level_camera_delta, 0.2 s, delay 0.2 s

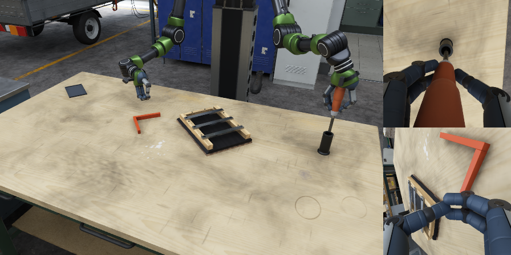R -213 673 1342, 39 62 -68, -47 77 43, 0, tips 0 -4 129, 12 4 130, -12 3 130. L 537 554 1025, 0 100 1, 76 1 -65, 19, tips 0 16 144, 12 -21 146, -12 -19 146. Base. Camera 764, 0 53 85, 100 0 0

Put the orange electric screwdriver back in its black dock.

R500500500500500500500t500501500i500499500m500499500 L500548502500500500485t500480491i500518493m500518493 B500500500
